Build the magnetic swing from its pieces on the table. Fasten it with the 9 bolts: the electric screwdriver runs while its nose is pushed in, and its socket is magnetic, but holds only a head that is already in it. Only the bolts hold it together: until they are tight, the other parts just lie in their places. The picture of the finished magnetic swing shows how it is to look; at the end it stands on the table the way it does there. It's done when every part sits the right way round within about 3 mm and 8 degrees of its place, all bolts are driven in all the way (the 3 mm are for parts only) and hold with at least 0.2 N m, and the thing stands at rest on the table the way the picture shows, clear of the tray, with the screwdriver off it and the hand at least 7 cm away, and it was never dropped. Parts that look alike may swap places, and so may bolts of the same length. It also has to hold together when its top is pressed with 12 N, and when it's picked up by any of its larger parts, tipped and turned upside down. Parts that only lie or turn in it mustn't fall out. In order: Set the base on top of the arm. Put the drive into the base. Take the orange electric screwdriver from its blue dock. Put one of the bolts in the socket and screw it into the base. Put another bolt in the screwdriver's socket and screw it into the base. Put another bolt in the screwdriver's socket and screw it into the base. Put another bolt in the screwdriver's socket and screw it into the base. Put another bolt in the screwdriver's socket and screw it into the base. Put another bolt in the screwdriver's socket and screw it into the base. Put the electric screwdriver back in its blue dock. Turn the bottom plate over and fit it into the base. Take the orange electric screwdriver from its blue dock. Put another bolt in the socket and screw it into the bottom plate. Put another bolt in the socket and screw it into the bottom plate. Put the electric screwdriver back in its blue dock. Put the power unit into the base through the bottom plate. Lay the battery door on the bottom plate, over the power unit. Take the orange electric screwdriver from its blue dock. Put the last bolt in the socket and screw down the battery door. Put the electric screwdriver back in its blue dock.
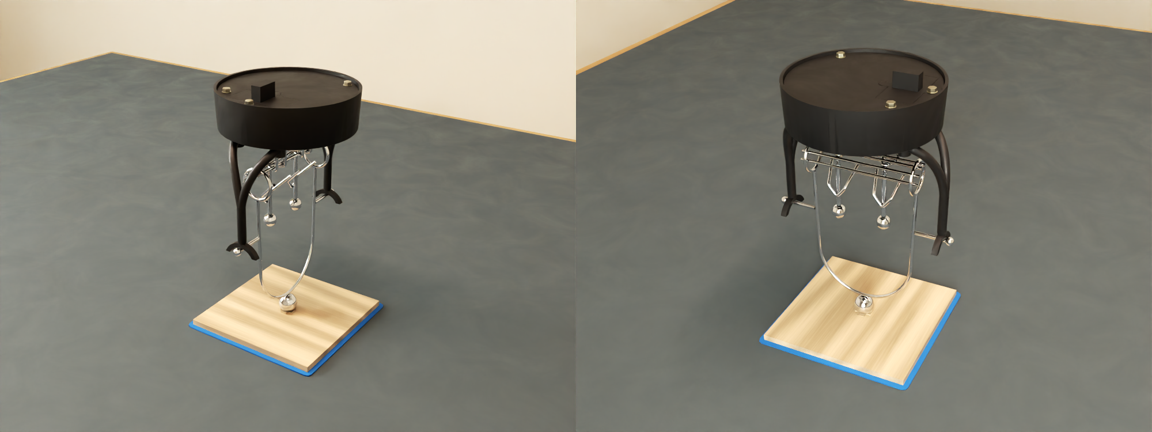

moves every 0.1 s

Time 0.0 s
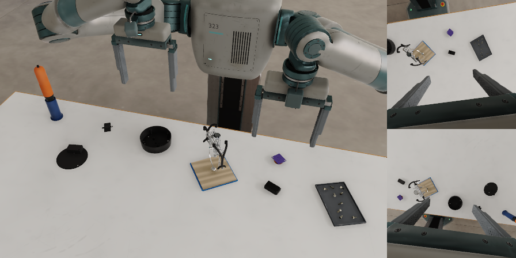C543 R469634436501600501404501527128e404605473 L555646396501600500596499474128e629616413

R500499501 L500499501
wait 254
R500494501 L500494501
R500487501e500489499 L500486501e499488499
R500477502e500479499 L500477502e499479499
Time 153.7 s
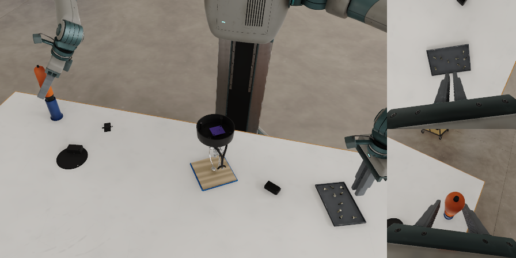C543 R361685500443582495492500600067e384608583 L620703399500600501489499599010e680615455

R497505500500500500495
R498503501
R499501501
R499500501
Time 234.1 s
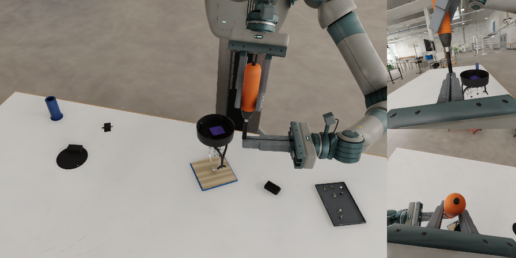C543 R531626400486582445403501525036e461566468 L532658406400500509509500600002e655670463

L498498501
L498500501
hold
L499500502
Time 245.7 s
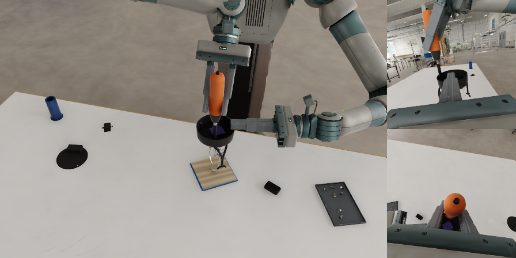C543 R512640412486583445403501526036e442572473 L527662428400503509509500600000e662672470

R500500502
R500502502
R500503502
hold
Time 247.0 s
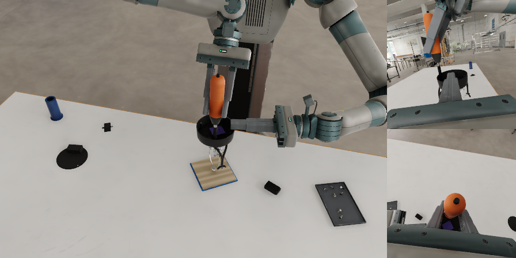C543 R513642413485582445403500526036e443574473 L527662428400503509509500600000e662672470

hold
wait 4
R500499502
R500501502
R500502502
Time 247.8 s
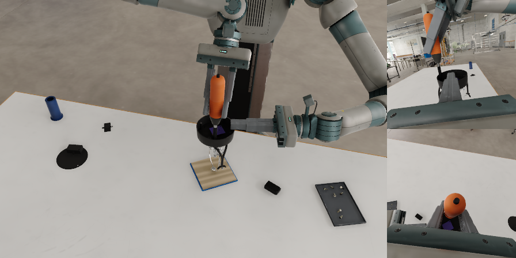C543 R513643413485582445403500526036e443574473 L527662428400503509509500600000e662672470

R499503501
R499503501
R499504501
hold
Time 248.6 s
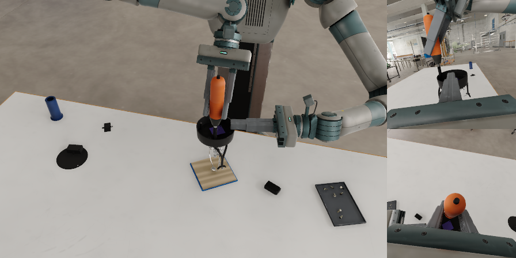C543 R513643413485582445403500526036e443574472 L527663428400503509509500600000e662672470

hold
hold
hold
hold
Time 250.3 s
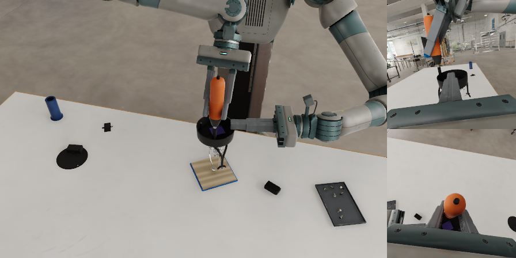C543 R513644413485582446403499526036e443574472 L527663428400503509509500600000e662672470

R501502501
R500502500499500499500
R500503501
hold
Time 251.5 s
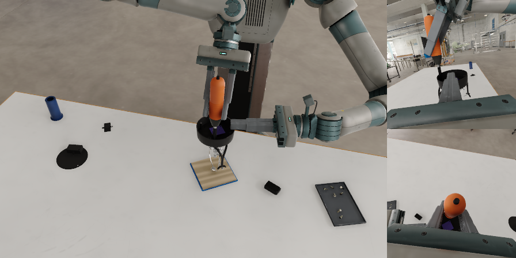C543 R513644413485582445403500526036e443575472 L527663428400503509509500600000e662672470

hold
hold
hold
hold
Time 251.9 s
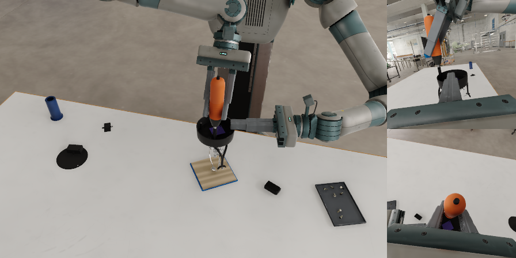C543 R513644413485582445403500526036e443575472 L527663428400503509509500600000e662672470

R500503500
hold
hold
hold
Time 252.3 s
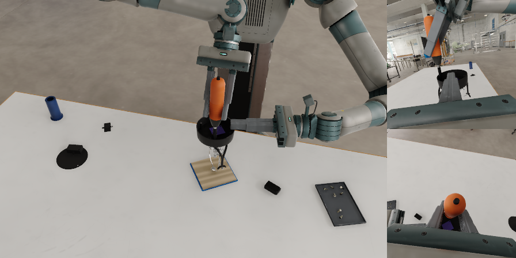C543 R513644413485582445403500526036e443575472 L527663428400503509509500600000e662672470

hold
hold
hold
hold
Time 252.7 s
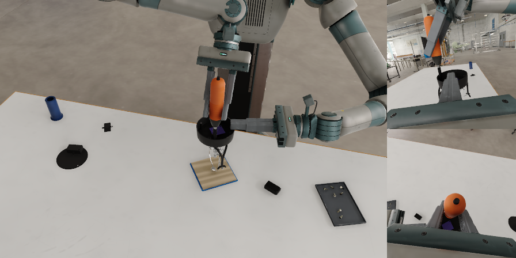C543 R513644413485582445403500526036e443575472 L527663428400503509509500600000e662672470

hold
hold
hold
hold
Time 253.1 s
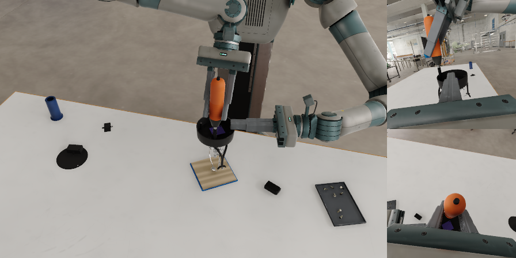C543 R513644413485582445403500526036e443575472 L527663428400503509509500600000e662672470

hold
hold
hold
hold
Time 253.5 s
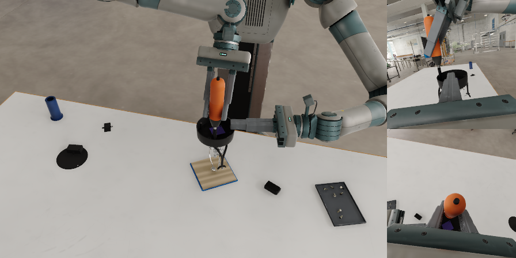C543 R513644413485582445403500526036e443575472 L527662428400503509509500600000e662672470

hold
R500501501
hold
hold
hold
hold
hold
R500502501
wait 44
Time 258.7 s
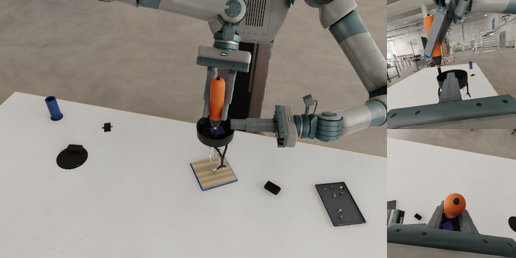C543 R513644413485582445403500526036e443575472 L527662428400503509509500600000e662672470

hold
hold
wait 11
L500501501
R500501501 L501502501
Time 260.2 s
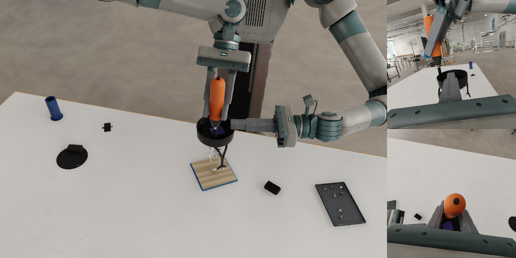C543 R513644413485582445403500526036e443575472 L527662428400503509509500600000e662672470

R500500501
R499499501
R500498501
R500497500
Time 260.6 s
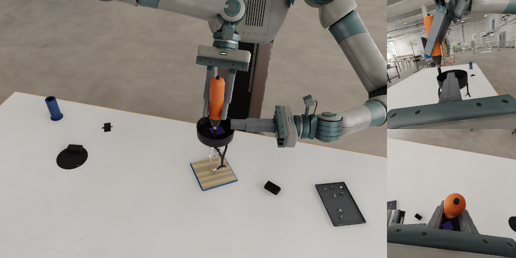C543 R513644413485582445403500526036e443575472 L527663428400503509509500600000e662672470

R500496500
R500493501
R500488501
R500482502
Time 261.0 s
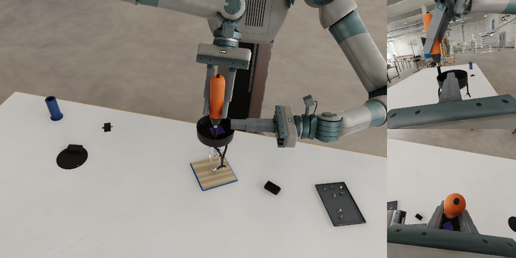C543 R513642412486582445403501526036e443574473 L527662428400503509509500600000e662672470

R499474502
R500464501
R506459497 L507499500
R515461492 L514496500
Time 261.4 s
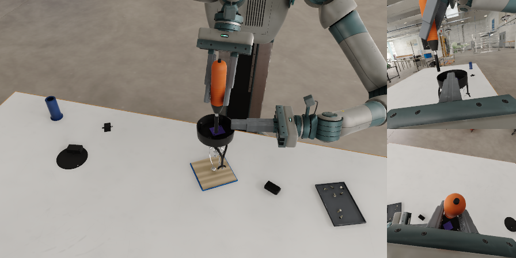C543 R514630412486583445403501526036e443568475 L528662428400503509509500600000e663672470

R526473484e530485492 L529491498502500498500
R535487479 L541486496505499497500
R535497479 L543492492515498492500
R530501483 L537502490526497486500
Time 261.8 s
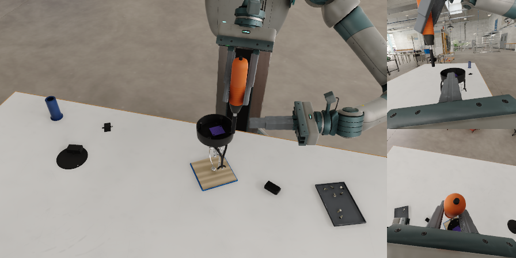C543 R526626404486583446403500526036e455564471 L541660425401508508507488599000e672665473

R520500488 L529512488535495482500
R511499492 L524516487538493480500
R506499496 L523518487538491480500
R505499498 L524518486538489480500
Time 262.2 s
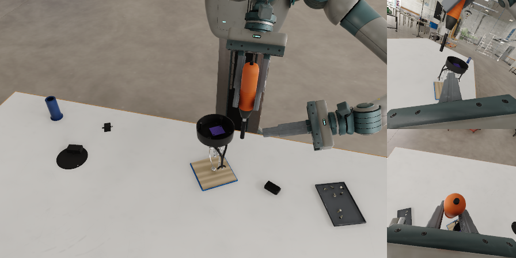C543 R530626401486582445403501526036e461565468 L550665420404528508491445583000e680649468

R503499499 L525518486537486480500
R502499500 L526518486537484479500
L526518486536482479500
L526517486535480479500
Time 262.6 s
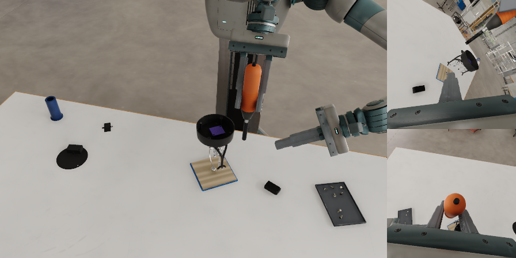C543 R531627400486582445403501526036e462566468 L559672415413548508461421547000e683637465

L526517486533478480500
L526516486532476480500
L527517486531474480500
L527517486530472480514
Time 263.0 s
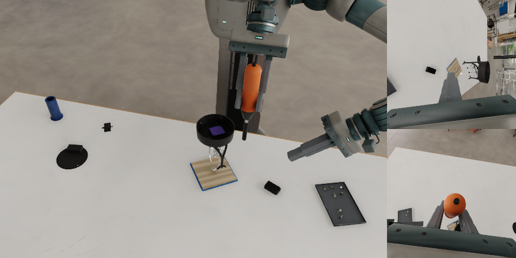C543 R531627400486582445403501526036e462566468 L568678409425565506434424499000e683630462

L527517486528471480507
L526517486526469480500
L526516485524468481500
L527516485523466481500e491487487
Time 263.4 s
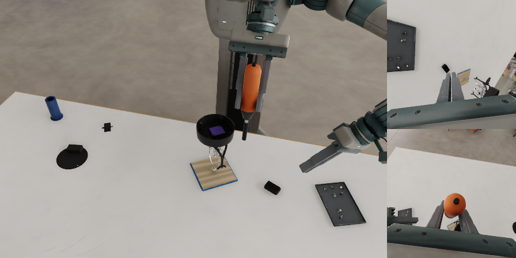C543 R531627400486582445403501526036e462566468 L578685403440580504429449452004e681625459

L527515486521465481500
L527515486520464481500
L527515486517463482500
L528516485515462482500
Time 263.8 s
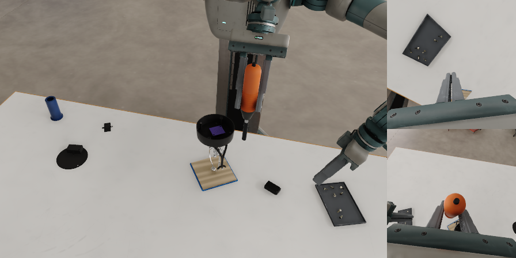C543 R531627400486582445403501526036e462566468 L588691397458591502451479415004e678621455

L528515486513461482500
L527515486512461482500
L527515486509460482500
L526518487507460483500
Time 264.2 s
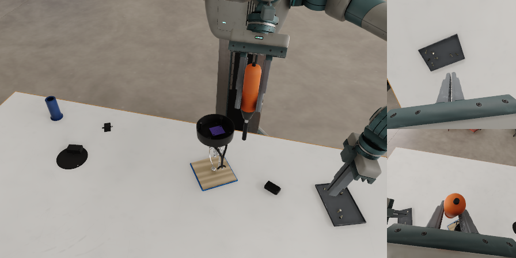C543 R531627400486582445403501526036e462566468 L598697391479598500495499400004e674620451

L523523489504465485500
L519528492502473488500e486506490
L512527496501483492500
L506521498500491496500
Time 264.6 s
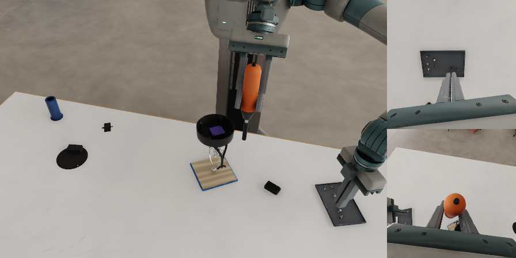C543 R531627400486582445403501526036e462566468 L604706388492600499526501403004e670621448

L501513500
L500508501
L500504501
hold
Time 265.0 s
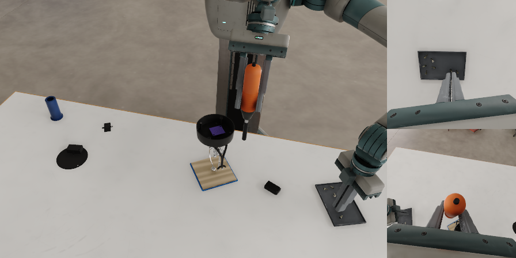C543 R531627400486582445403501526036e462566468 L605710388493600498527500404004e669623448

hold
hold
hold
hold
hold
hold
hold
hold
hold
hold
hold
L499499501
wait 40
L499502501
L498507501
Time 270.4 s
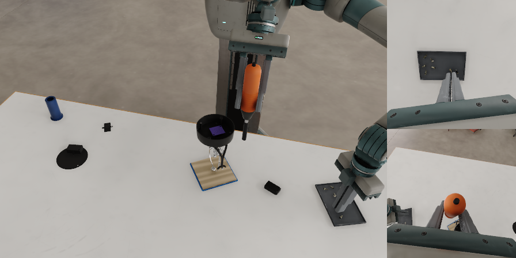C543 R531627400486582445403501526036e462566468 L605711388493600498527500404004e669623447

L498510501
L499510501
L499508501
L500506501
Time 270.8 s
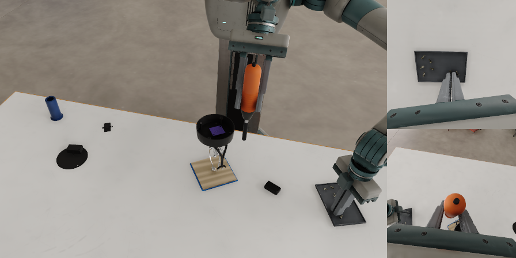C543 R531627400486582445403501526036e462566468 L604715387493600498527500404004e668625447

hold
L500501501
hold
L499500501500499500495
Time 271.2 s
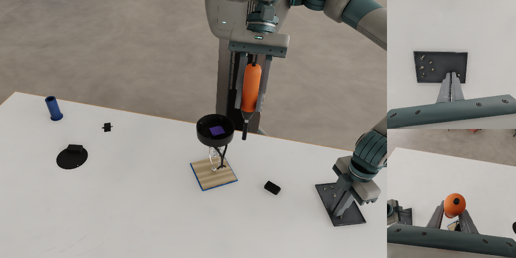C543 R531627400486582445403501526036e462566468 L604715387493600498527500404004e668626447

hold
hold
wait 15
L499495502
L498488502
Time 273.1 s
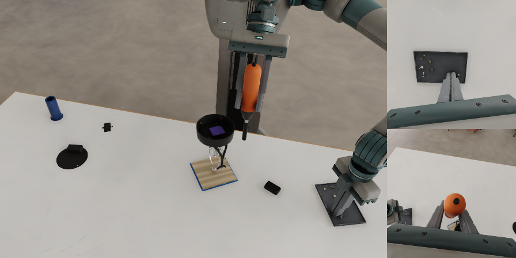C543 R531627400486582445403501526036e462566468 L604715387493600498528500404002e668626447

L496476502499505501500
L492464503499512503500
L486463505498522507500
L480470507497531511500
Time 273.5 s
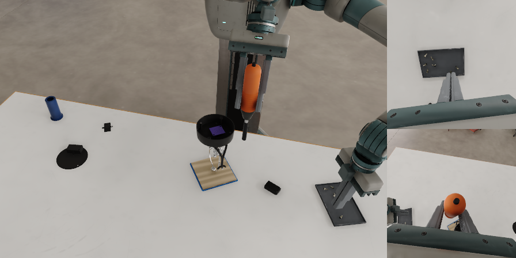C543 R531627400486582445403501526036e462566468 L602705388489599498515500401002e670622448

L476479507495538513500e505496504
L475484507493540514500
L474484507491540514500
L473484508489540515500
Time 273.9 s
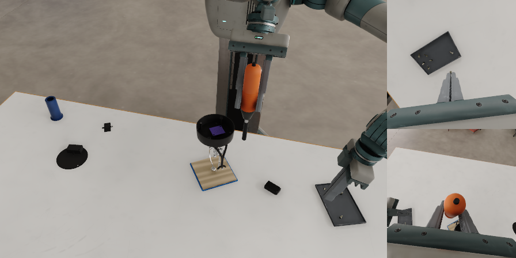C543 R531627400486582445403501526036e462565468 L593699390473596500469492405002e672621450

L472483508487539515500
L473483508486539515500
L473483508484538515500
L473483508482537516500
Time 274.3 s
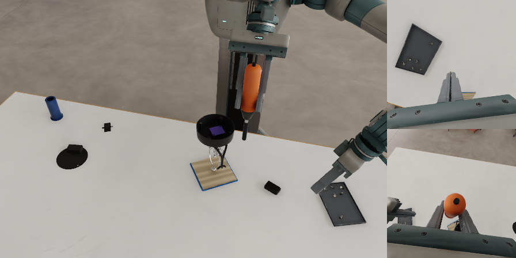C543 R531627400486582445403501526036e462565468 L584693393456590502433469433002e674623452

L473484508480536516500
L474484508479535516500
L474483508477534516500
L474483508476533516500
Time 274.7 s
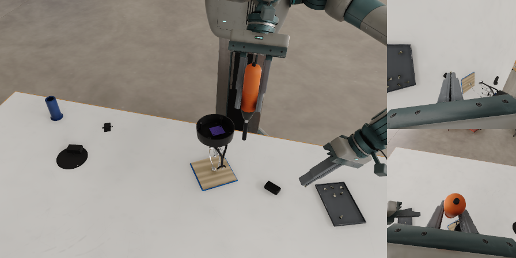C543 R531627400486582445403501526036e462565468 L574688396440580504421443478002e675627453

L474482507474532516500
L474482507473531516500
L475482507472529516500
L474482507471528517500e497516502
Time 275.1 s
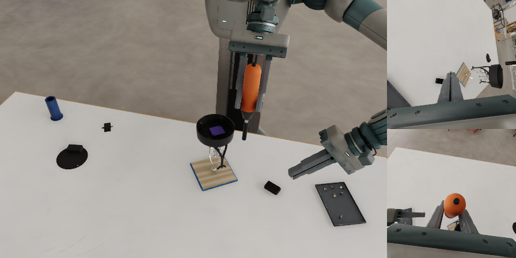C543 R531627400486582445403501526036e462565468 L566682398427569505435429527002e675632455

L474482508469527517500
L474482508468525517500
L475482508467524517500
L475482508466522517500
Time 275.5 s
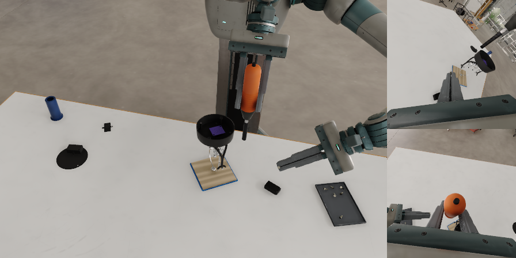C543 R531627400486582445403501526036e462566468 L557676401416554507465438570002e674638456

L476482507465520517500
L476482508464519518500
L474482508464517517500
L470481508464515517500
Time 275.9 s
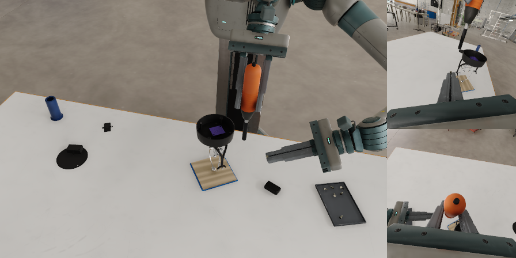C543 R531627400486582445403501526036e462566468 L549670403408539508496470595002e671648458

L466481507470511514500
L464482506480507510500
L469484504490503505500
L477488503496501502500
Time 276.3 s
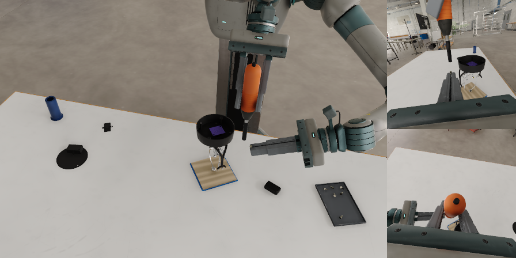C543 R531627400486582445403501526036e462566468 L537665405404528509508498600002e663655457

L485492503
L491494503
L494496503
hold
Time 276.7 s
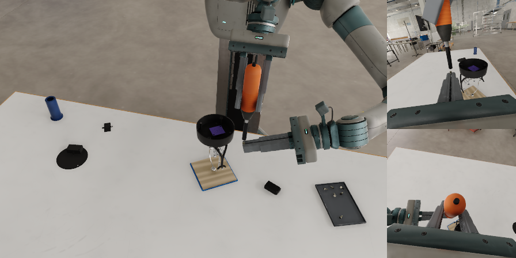C543 R531627400486582445403501526036e462566468 L533662405404527508509499600002e661655455

hold
hold
hold
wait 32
L499497501500500500509
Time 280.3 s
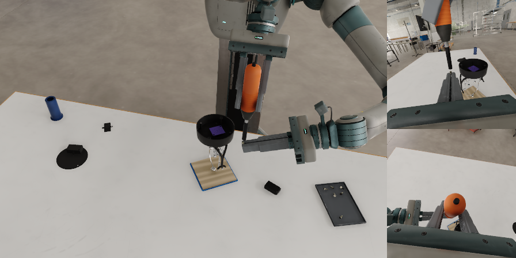C543 R531627400486582445403501526036e462566468 L533663406404527508509499600002e661655455

L500494502
L501492502
L501492502500500499509
L500493502500501500500
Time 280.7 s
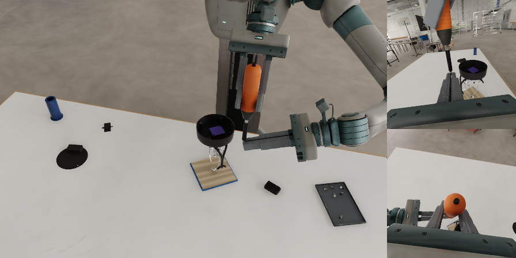C543 R531627400486582445403501526036e462566468 L533660406404528509509499600002e662654454

L499495501500501502509
L498495501500500505500
L498496501500500509500
L498495502500500512500
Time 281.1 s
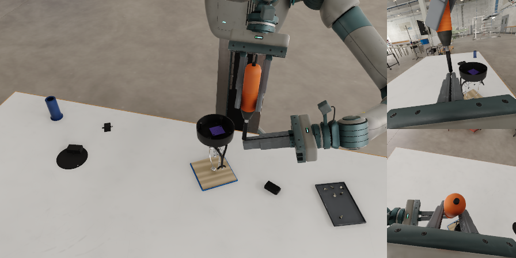C543 R531627400486582445403501526036e462566468 L533660406403521509509500600003e661656455

L497495502501500514509
L497495502501499515509
L497496501501499514500
L498495501501500511500
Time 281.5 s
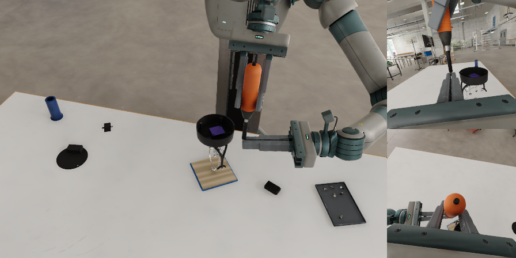C543 R531626400485582445403500526036e462565468 L532659406400504509509500600003e658666460

L499494501
L499494502500500503500
L499494502
hold
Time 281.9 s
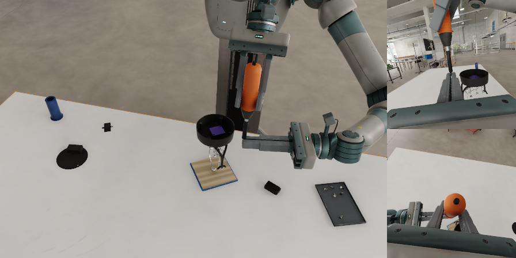C543 R531626400486582445403500526036e462565468 L532658406400501509509500600003e656669462

R499500501500500500500 L499495502
R499501501
hold
L500498501
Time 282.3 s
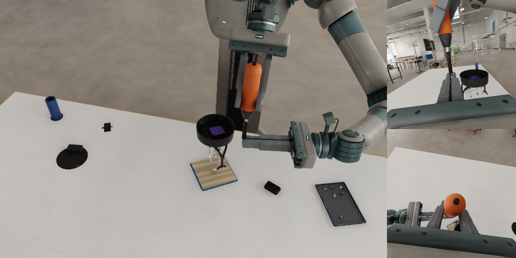C543 R531626400485582445403500526036e462565468 L532658406400501509509500600003e656669462

L499497501
L499497501
L499498501500500501500
L499499502
L499500502
